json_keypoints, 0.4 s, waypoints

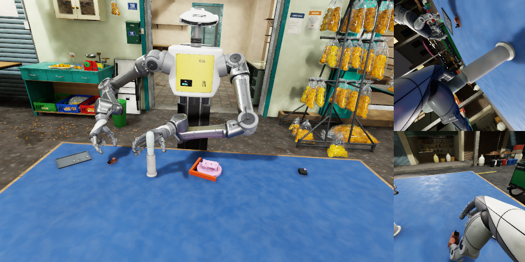R 478 -399 76, 25 53 -81, 88 -48 -4, 43, tips 12 10 131, 17 92 132, 7 47 80, -11 43 71. L 612 -160 149, 99 0 -15, 2 100 9, 104, tips 9 10 133, 25 -112 135, 6 -113 135, -12 -113 131. Base. Camera 1391 39 628, -90 -1 -43, -3 100 5
{"right": {"points": [447.8, -463.2, 173.0, 450.6, -384.2, 77.2, 505.9, -414.7, 74.6], "thumb": [12.2, 10.1, 131.3], "index": [16.6, 91.5, 132.3], "middle": [6.6, 47.3, 80.4], "ring": [-10.6, 43.2, 71.3]}, "left": {"points": [493.1, -159.1, 167.5, 612.9, -98.1, 155.1, 610.5, -221.3, 143.7], "thumb": [8.7, 10.1, 133.0], "index": [25.1, -112.3, 134.9], "middle": [6.4, -112.6, 135.4], "ring": [-11.5, -113.2, 131.4]}, "base": [0.0, 0.0, 0.000]}

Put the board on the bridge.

{"right": {"points": [447.6, -463.1, 173.0, 450.3, -384.1, 77.3, 505.9, -414.8, 74.7], "thumb": [12.4, 9.6, 131.2], "index": [16.5, 91.8, 132.6], "middle": [6.6, 47.3, 79.8], "ring": [-10.6, 43.2, 70.9]}, "left": {"points": [398.4, -161.1, 179.3, 518.3, -100.2, 167.0, 516.0, -223.4, 156.3], "thumb": [9.0, 10.5, 132.5], "index": [25.1, -111.4, 134.6], "middle": [6.1, -112.7, 135.1], "ring": [-11.6, -113.4, 131.4]}}
